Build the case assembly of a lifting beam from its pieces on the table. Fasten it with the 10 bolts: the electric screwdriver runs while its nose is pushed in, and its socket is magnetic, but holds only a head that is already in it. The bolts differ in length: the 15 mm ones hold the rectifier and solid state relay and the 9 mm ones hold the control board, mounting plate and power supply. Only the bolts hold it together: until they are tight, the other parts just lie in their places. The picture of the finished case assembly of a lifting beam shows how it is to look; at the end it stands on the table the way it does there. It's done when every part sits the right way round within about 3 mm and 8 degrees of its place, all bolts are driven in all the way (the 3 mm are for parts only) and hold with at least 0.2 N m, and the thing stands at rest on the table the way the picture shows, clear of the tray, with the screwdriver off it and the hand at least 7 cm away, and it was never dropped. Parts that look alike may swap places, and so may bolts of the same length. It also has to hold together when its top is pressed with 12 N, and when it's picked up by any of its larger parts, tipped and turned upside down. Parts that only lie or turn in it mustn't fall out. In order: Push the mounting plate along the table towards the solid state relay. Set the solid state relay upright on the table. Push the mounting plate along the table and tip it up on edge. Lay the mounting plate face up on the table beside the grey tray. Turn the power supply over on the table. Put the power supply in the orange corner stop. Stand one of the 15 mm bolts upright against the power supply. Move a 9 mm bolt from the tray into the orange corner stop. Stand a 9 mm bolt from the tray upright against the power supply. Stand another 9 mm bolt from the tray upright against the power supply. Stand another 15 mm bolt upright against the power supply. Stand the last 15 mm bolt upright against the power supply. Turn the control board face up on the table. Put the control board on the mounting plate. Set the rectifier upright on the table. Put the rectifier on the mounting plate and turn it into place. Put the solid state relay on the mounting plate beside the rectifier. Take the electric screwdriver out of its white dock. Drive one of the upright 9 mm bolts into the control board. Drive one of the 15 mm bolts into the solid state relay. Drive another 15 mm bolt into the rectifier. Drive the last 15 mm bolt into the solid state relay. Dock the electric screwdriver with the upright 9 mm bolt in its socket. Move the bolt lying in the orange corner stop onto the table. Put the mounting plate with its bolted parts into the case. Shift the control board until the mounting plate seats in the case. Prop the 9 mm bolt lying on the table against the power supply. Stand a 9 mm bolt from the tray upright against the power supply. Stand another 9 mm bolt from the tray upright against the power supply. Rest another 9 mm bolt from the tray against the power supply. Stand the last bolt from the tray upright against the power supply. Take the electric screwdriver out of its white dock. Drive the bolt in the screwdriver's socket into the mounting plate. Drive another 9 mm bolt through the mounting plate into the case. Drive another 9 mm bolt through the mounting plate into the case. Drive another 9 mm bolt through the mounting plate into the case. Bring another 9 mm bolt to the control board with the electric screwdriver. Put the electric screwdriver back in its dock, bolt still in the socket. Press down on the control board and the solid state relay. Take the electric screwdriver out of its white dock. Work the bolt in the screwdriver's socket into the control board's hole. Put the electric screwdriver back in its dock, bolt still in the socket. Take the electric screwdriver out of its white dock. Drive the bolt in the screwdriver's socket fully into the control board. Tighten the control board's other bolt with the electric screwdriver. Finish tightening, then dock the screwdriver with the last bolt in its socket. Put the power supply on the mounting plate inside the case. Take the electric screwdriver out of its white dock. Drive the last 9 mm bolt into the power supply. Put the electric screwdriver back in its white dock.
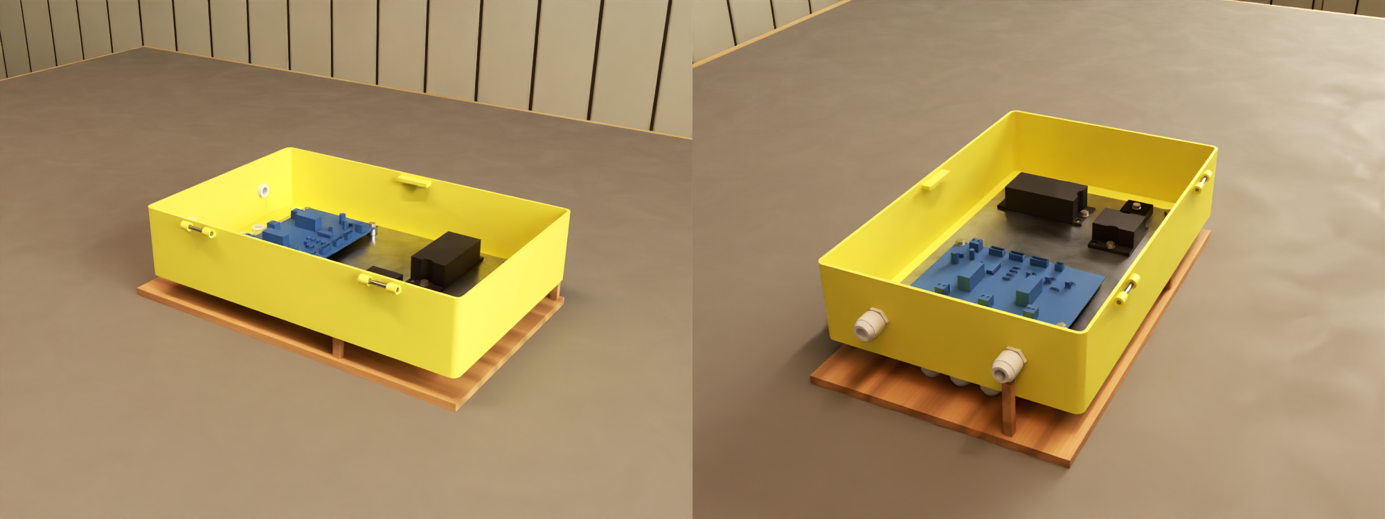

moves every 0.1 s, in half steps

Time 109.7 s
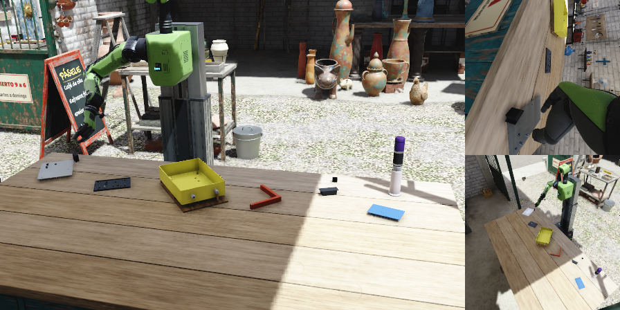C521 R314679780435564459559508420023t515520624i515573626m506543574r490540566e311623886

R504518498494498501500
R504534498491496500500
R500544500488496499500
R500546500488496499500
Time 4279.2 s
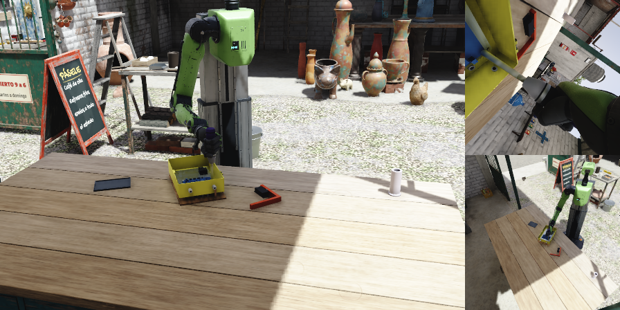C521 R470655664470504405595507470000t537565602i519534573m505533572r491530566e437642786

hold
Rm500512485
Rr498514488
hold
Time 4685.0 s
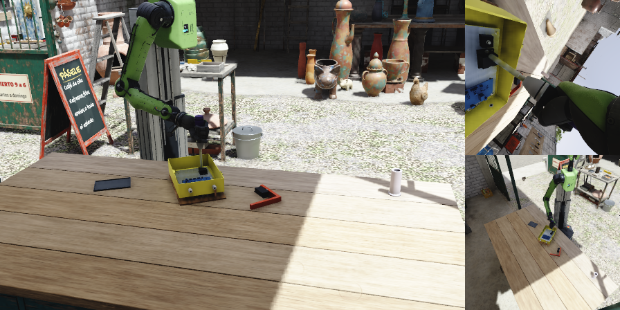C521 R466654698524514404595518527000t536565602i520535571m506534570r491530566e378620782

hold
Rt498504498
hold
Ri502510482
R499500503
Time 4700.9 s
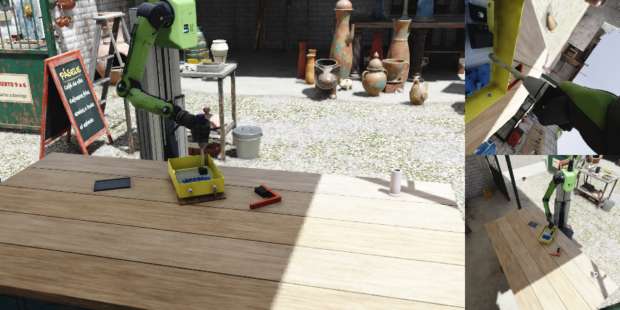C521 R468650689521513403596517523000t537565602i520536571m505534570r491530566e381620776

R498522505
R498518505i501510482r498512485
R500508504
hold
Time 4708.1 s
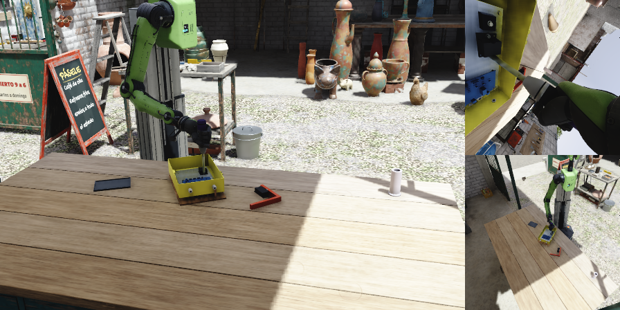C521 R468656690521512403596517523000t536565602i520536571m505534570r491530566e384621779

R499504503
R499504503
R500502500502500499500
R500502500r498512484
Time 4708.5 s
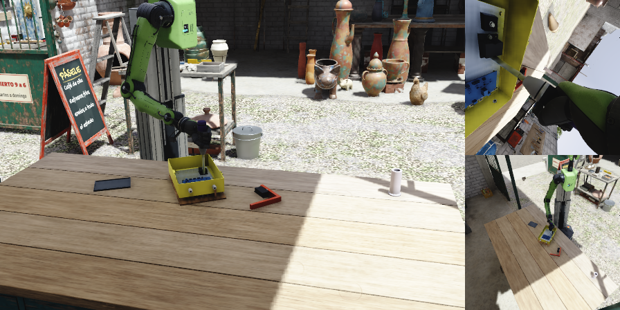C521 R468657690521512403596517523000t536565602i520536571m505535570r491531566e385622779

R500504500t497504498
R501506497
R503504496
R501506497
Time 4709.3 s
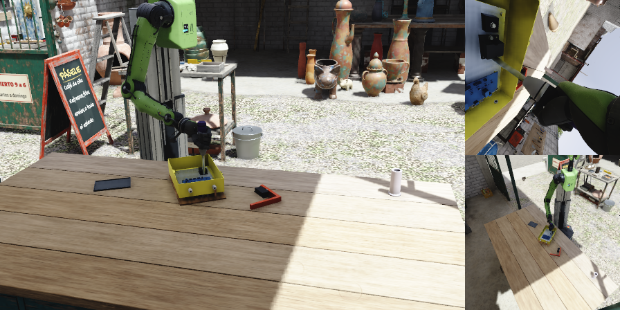C521 R468658690520513403596517522000t536565602i520536571m505535570r491530566e385622779

R503508496500500500500
Rm501508487
R503510496
R502510495
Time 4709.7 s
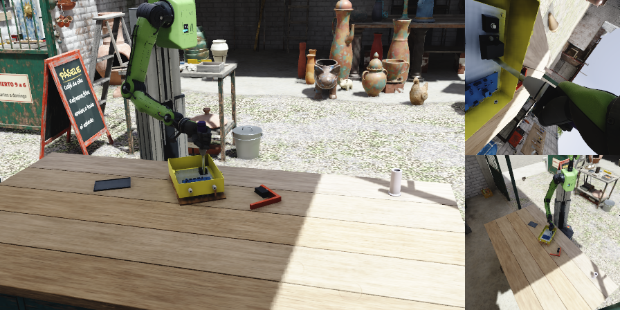C521 R468658690521513403596517522000t536565602i520536571m506535570r491530566e385622779

R504510494
R502510495
hold
Rt498505497m500508487
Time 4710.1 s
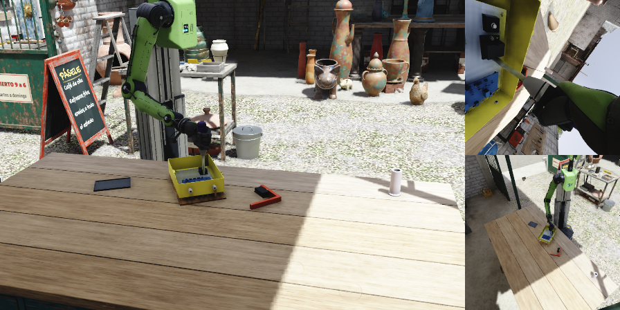C521 R468658690520513403596517522000t536565602i520536571m506535570r491531566e386622779

hold
hold
hold
Ri502510483
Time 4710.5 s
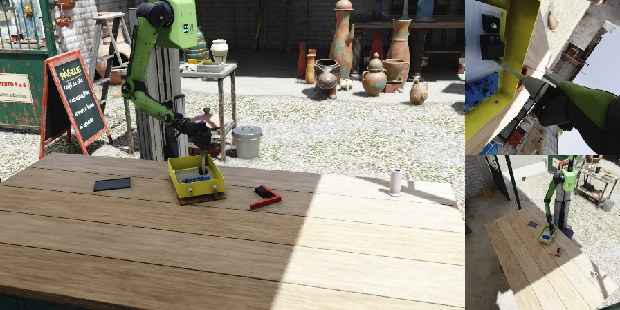C521 R468658690520513403596517522000t536565602i520536571m506535570r491531566e386622779

Rr499512484
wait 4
R501504497
R502500499
R501500502
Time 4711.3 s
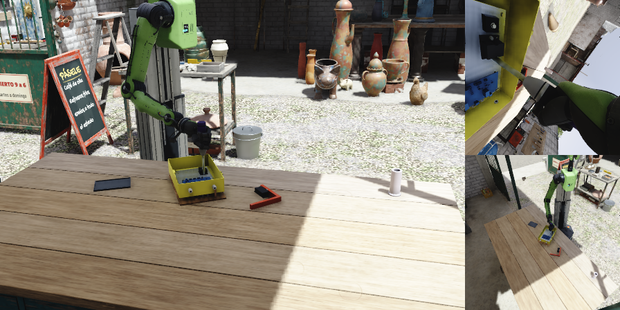C521 R468658690520513403596517522000t536565602i520536571m506535570r491531566e385622779

R502498504500498500500m499508486
hold
hold
hold
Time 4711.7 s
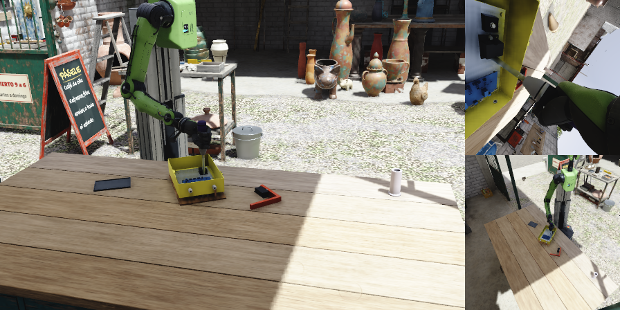C521 R468657690521512403596517523000t536565602i520536571m506535570r491531566e385622779

hold
hold
Rm500508487
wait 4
Rm501508487
hold
hold
R501500502t498506497i503509483
R499498503
R500496504
R502494504
R502492504m500508487
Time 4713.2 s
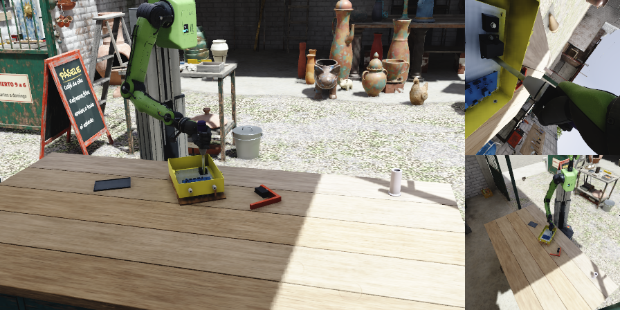C521 R468657690521512403596518523000t537565602i520536571m506535570r491530566e385622779

R500488504
R500482504
R500478504i502509483m499508487
R497484504
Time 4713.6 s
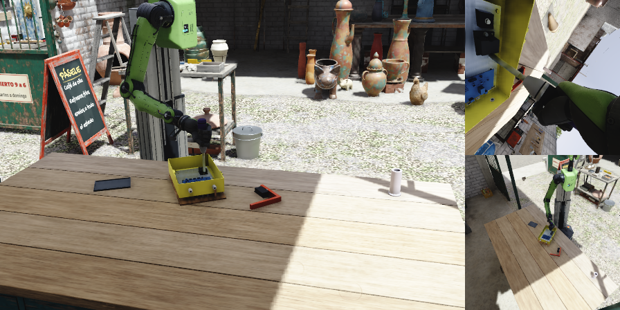C521 R469655690521512403596517523000t537565602i520536571m505535570r491531566e384621778

R497488504
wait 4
Ri501509483
Rt497505497
hold
hold
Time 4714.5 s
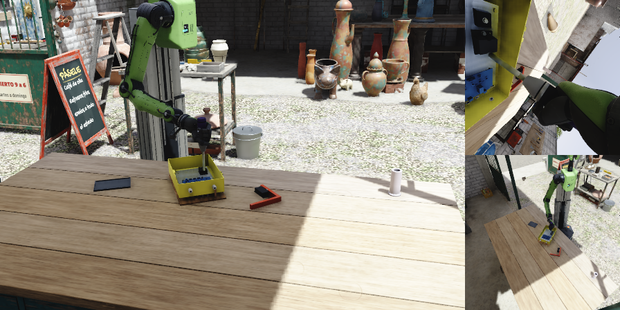C521 R469654690521512403596517523000t536566601i520536571m505535570r491530566e383621778

hold
Rm500508487
hold
hold
hold
hold
hold
Ri502509483
hold
hold
hold
Rt497504497
hold
hold
Rr499511483
hold
hold
hold
hold
Rt498504499
hold
hold
hold
hold
hold
Rr498512484
hold
Rt498505497
Rr499512484
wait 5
Rt497505496
hold
hold
hold
hold
Rt498504498
hold
hold
hold
Rt497504498m501508487
hold
Rt497503499
Rm500508487r499512485
hold
hold
Rt498504498
hold
hold
hold
Rm499508487
hold
Rr498512484
hold
R497496504
R497490504
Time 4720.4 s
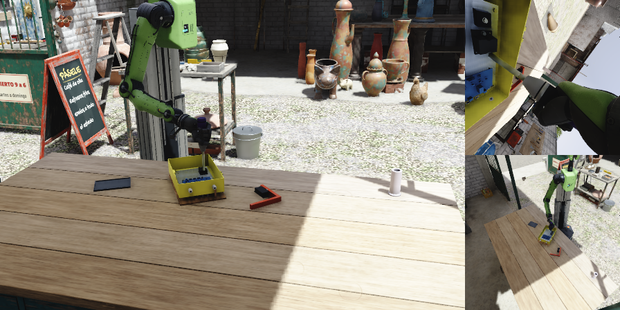C521 R469653690521513403596517523000t536565602i520536571m505535570r491530566e383621778

R497480504
R499466503503498501500
R500452504
R502434499m500508487
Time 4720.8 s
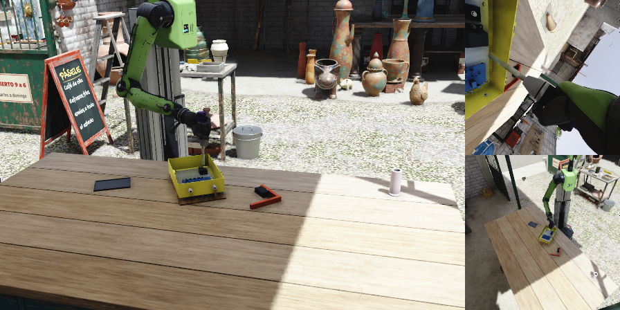C521 R469646690522513403596517524000t536565602i520536571m505535570r491530566e381620777

R508418494500500500500
R521410479500504500500
R531410463500510500500
R545416450498514501500
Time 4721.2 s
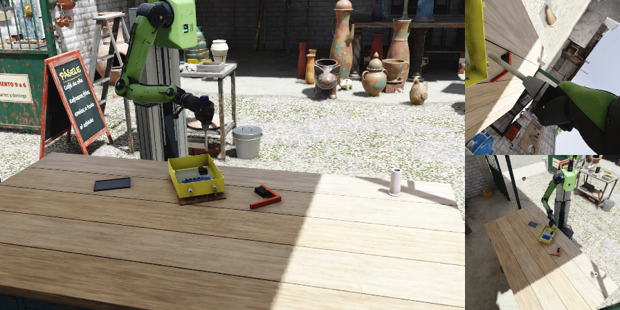C521 R473628685517511402597517519000t536565602i520536571m505535570r491530566e381617770

R556424445498516501500r499512484
R567436444500514500500
R571442444502512499500
R579450447502510499500
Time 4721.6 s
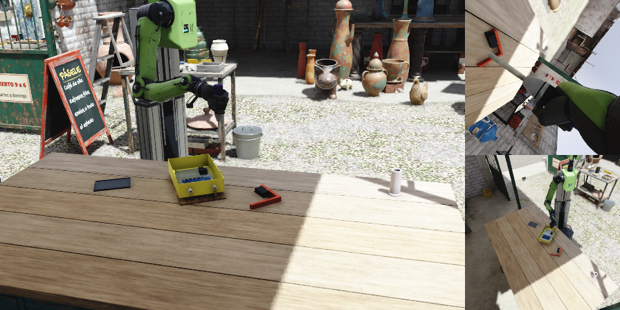C521 R487615672507510401598517509000t536565602i520536571m505535570r491530566e401618762

R584456449
R591462453503502501500
R595466457
R597470467504498498500
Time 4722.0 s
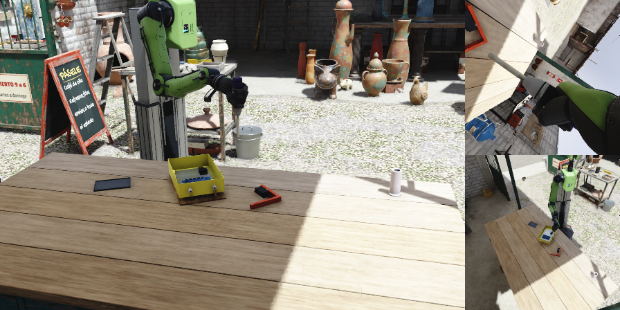C521 R505607662505511401598518507000t536565602i520536571m505535570r491531566e425613756

R598476474504496498500
R593480481503494501500
R584484487503494501500
R571488495503494501500
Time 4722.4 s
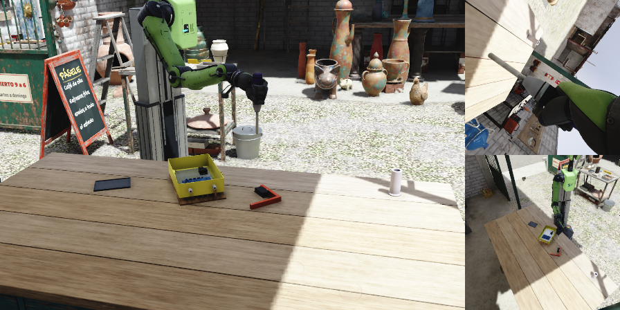C521 R523603657508512401598517510000t536565602i520536571m505535570r491531566e443603752

R558490501
R537494504502496499500
hold
R504500505t498505498
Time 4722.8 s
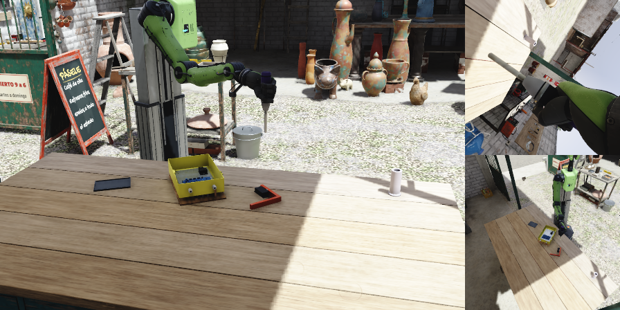C521 R529603656510512401598517512000t536565602i520536571m505535570r491531566e449598752

hold
hold
hold
R502502504
R502514504m501508487e500518500
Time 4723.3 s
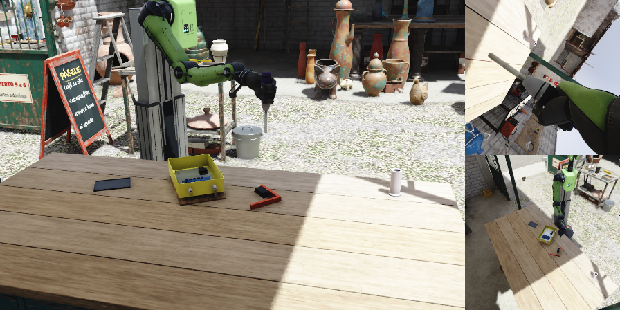C521 R529603657510512401598517512000t537565603i520536571m505535570r491531566e450598752

R499532503e500536500
R501546502e500550500
R501552502t497505496e502556499
R501560502m500508487e502564499
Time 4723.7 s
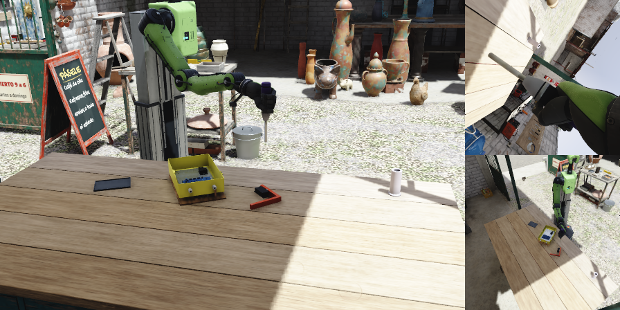C521 R529614657510512401598517512000t536565602i520536571m506535570r491531566e449607752

R501564502e502572499
R501562502e504576498
R502556504e504578498
R504548503e504574498
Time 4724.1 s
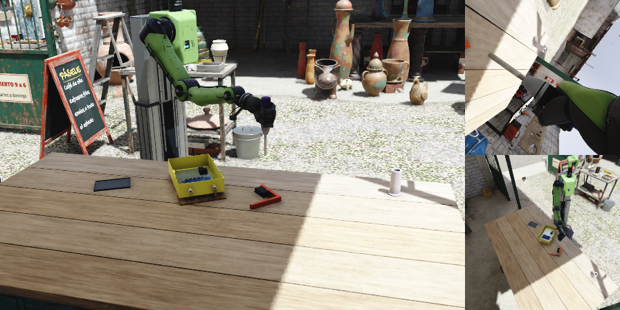C521 R529627657510512401598517512000t536566601i520536571m506535570r491531566e449617752

R503534501t498504498e505564496
R503518501m499508487e505548496
hold
hold
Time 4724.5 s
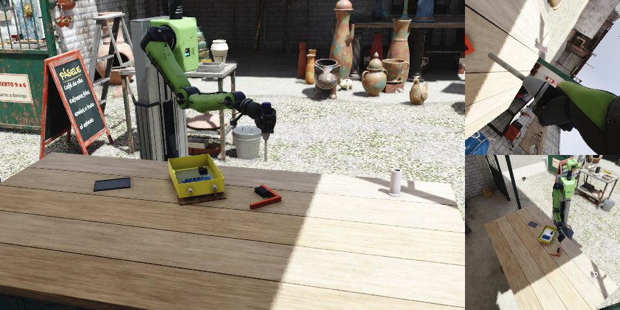C521 R529631657510512401598517512000t536566601i520536571m505535570r491531566e449626752

hold
Rt498504499r499512485
hold
hold
R501502502e502508499
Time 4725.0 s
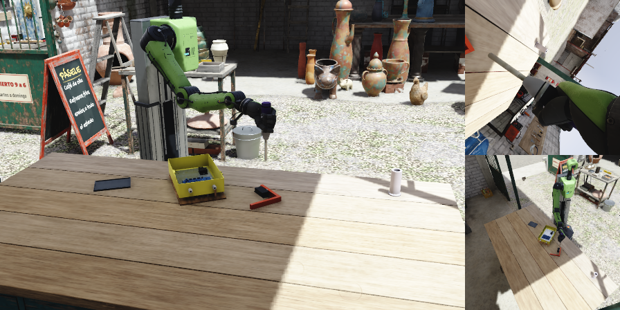C521 R529631657510512401598517512000t537565603i520536571m505535570r491531566e449625752

R501510502t497504497
R501524502m500508488e502528499
R501538502e500544500
R501554502e500562500
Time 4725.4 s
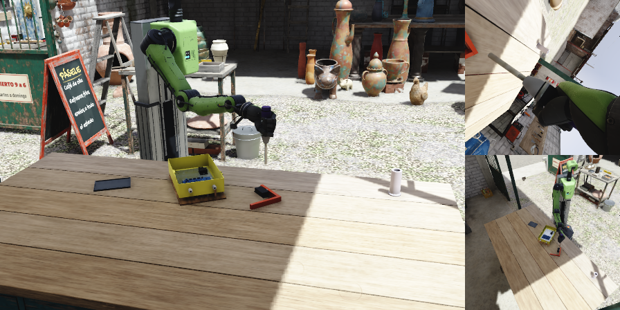C521 R529636657510512401598517512000t536565602i520536571m505535570r491531566e449630752

R501558502e502566499
R501562502e502574499
R502564504e504580498
R504558503e504580498
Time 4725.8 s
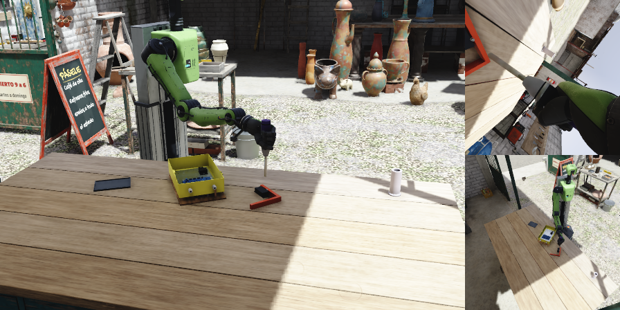C521 R529649657510512401598517512000t536565602i520536571m505535570r491531566e449641752

R503554501e505580496
R503540501e505572496
R503526501e505560496
Re505540496
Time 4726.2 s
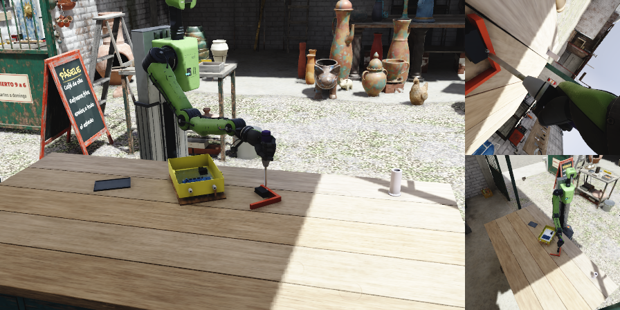C521 R529659657510512401598517512000t536565602i520536571m505535570r491531566e449651752

Rm501508487
hold
hold
Rt498504498
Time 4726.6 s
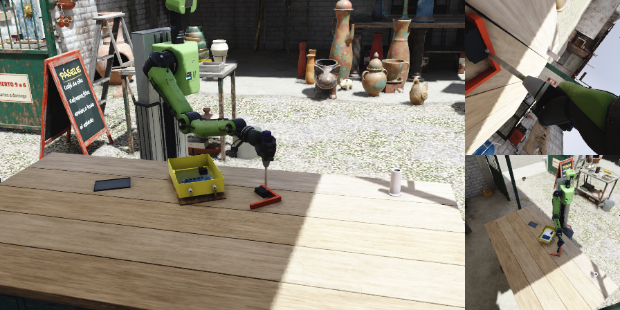C521 R529658657510512401598517512000t536565602i520536571m506535570r491531566e450654752

hold
hold
Rm500508487
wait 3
Rm499508488
hold
hold
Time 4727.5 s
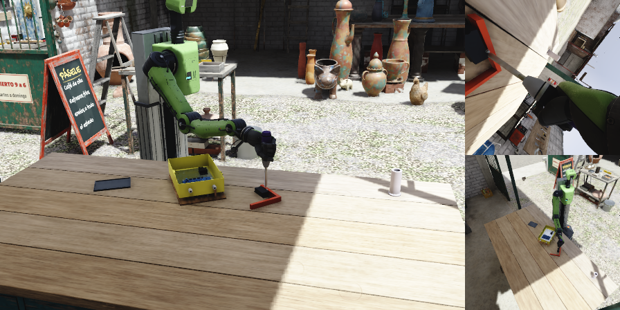C521 R529659657510512401598517512000t536565602i520536571m506535570r491531566e450654752

hold
hold
hold
hold
hold
hold
Rm500508487
Rr498512484
hold
hold
hold
hold
hold
hold
hold
Rr499512484
Rt497505497
Rm501508487
hold
hold
hold
hold
hold
Rm500508487
Rt498504498
hold
hold
hold
Rm499508488
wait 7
Rm500508487
hold
hold
hold
hold
hold
Rr499512485
hold
hold
R498496501
R487496495502502499500m501508487
R474496488502504499500
R464500484500506500500
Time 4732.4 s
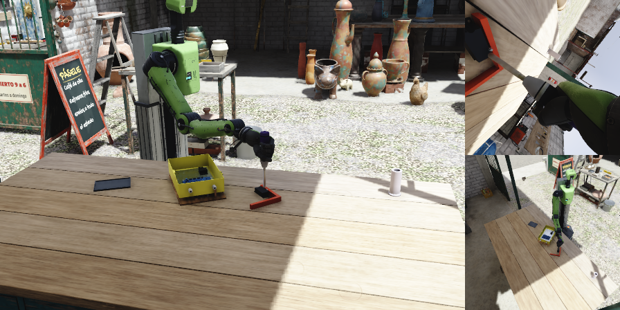C521 R526659655509512401598517511000t536565602i520536571m506535570r491531566e448654751

R464504484
R475512490502504499500
R487512495
R496512500m500508488
